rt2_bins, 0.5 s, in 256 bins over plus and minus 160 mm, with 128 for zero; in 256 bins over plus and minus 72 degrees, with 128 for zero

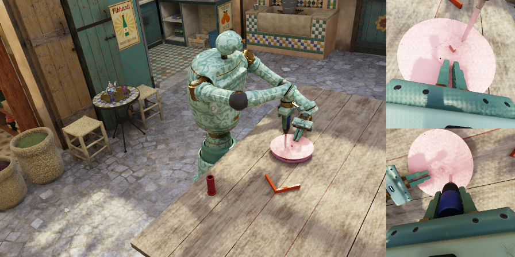R 513 -56 190, 0 1 -100, -1 -100 -1, 37. L 538 31 52, -2 -82 -57, -100 1 1, 8. Base. Camera 1136 -1468 1173, -57 62 -54, 78 62 -11

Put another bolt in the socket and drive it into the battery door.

0 127 128 125 128 128 128 208 128 128 128 128 128 128 234 128 128 128
